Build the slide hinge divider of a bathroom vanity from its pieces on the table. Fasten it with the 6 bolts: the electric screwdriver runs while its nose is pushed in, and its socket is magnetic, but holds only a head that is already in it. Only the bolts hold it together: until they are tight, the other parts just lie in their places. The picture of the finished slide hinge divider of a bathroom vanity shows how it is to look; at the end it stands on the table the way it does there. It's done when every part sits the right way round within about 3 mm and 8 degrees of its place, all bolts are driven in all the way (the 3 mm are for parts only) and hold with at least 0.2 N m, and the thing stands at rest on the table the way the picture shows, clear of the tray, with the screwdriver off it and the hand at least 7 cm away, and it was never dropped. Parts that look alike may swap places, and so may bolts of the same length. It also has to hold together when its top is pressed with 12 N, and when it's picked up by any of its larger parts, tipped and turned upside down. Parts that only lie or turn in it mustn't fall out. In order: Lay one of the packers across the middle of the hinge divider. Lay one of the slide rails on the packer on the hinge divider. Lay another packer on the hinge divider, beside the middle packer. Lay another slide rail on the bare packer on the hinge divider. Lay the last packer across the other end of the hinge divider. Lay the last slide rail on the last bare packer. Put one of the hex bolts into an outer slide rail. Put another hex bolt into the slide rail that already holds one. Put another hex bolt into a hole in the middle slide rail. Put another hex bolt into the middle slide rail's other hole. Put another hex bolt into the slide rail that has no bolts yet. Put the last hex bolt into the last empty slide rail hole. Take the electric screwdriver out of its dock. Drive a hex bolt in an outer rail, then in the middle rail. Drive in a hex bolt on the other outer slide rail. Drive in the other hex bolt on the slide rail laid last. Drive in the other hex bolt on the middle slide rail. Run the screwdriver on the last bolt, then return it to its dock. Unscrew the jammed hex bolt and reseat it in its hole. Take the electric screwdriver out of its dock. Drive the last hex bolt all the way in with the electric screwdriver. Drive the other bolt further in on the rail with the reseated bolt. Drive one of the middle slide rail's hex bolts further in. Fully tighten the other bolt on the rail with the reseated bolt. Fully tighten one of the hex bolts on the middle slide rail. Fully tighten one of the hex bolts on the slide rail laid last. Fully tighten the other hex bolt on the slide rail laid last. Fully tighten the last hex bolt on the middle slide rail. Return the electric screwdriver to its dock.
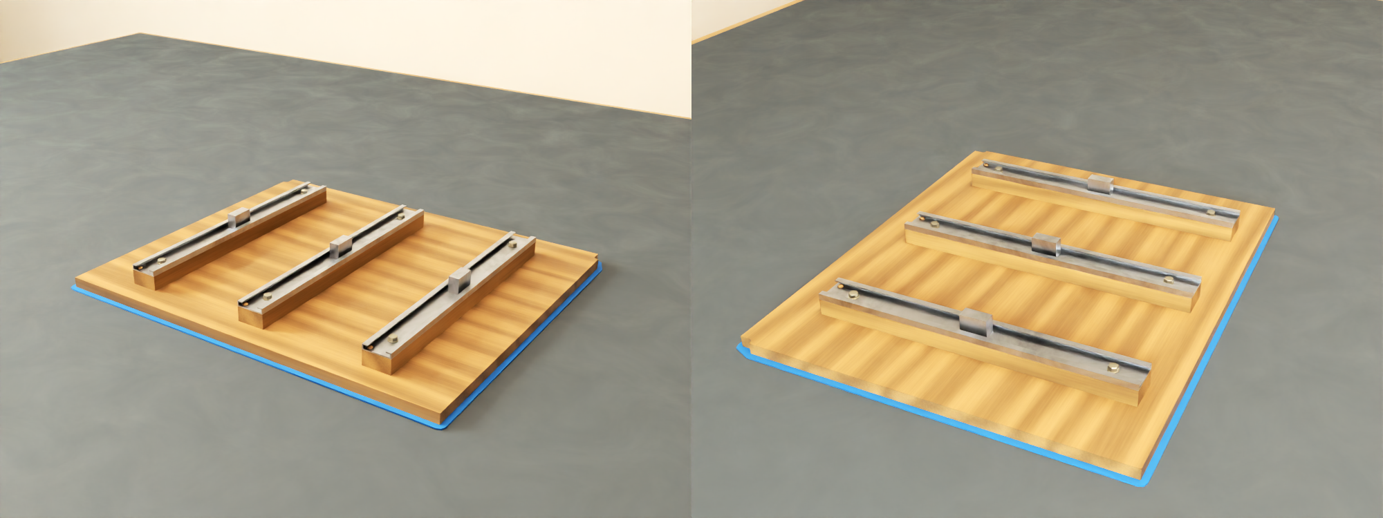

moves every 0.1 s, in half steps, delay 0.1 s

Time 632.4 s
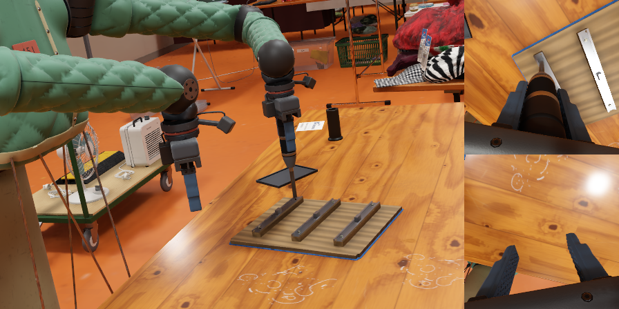C517 R466614552500600499513499401060e381520466 L516624646501600502529502404035e502558772

L498506501
L498496501
hold
hold
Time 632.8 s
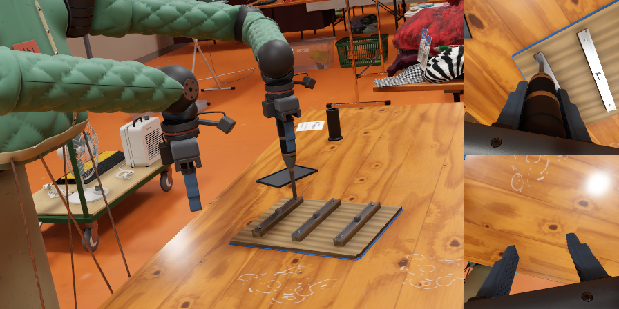C517 R466614552500600499513499401060e381520466 L516623646502600502529502404035e502558772

hold
hold
hold
hold
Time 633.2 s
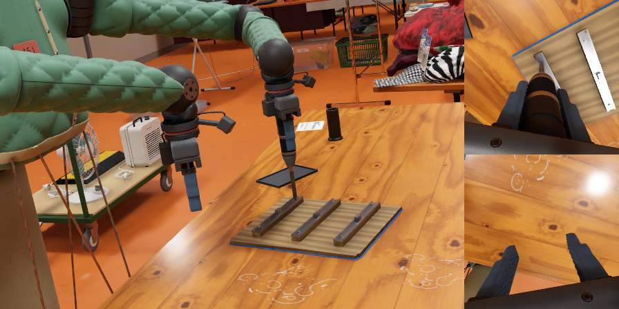C517 R466614552500600499513499401060e381520466 L516623646501600502529501404034e502558772

hold
L498496501
L498486501
L500480500
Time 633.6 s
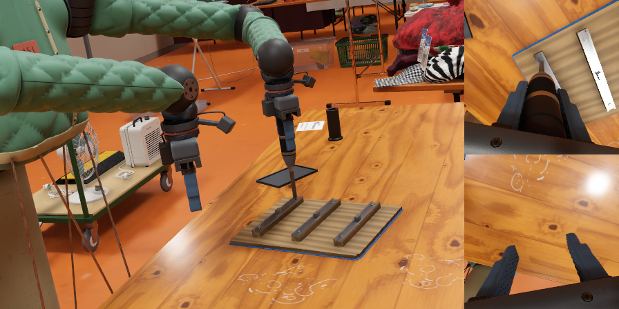C517 R466614552500600499513499401060e381520466 L516623646501600502529501404035e502558772

L500474500
L501478502
L503482501
L505486502
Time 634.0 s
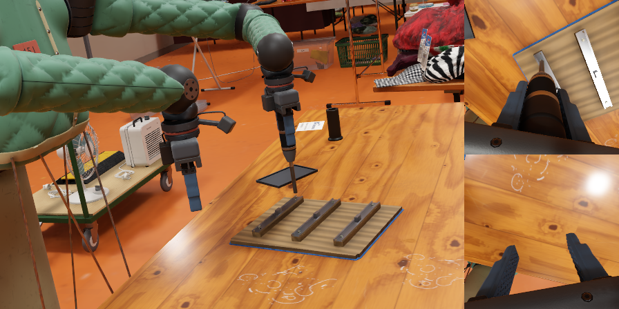C517 R466614552500600499513499401060e381520466 L517619647502600502529501404035e502556773

L506492504
L505496504
hold
hold
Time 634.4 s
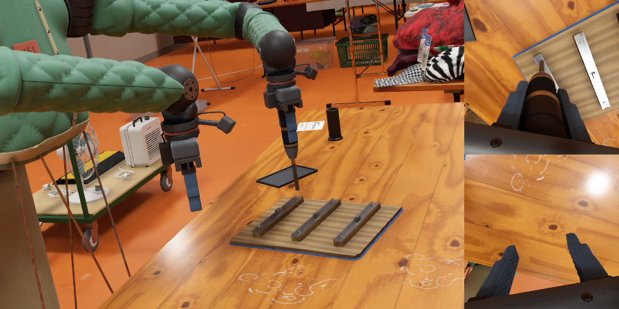C517 R466614552500600499513499401060e381520466 L518619647502600502529501404035e502556773

hold
hold
hold
hold
